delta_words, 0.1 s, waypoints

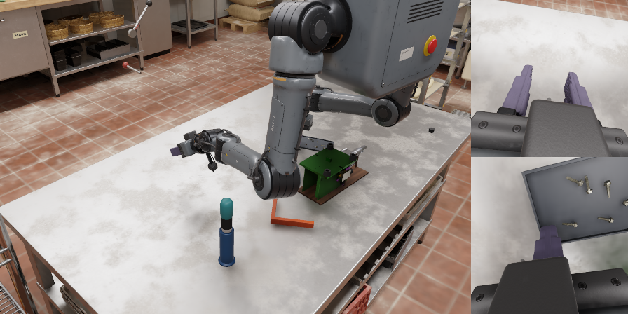R 261 841 1455, 1 100 1, 92 -1 -40, 0. L -186 749 1240, -58 53 62, 73 0 69, 46. Base. Camera 1616, 1 53 85, 100 -1 0

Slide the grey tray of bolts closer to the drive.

R left 59 down 2 near 22 tipleft 1 open 1 L left 3 up 1 near 1 tipaway 0 open 1 B500501500
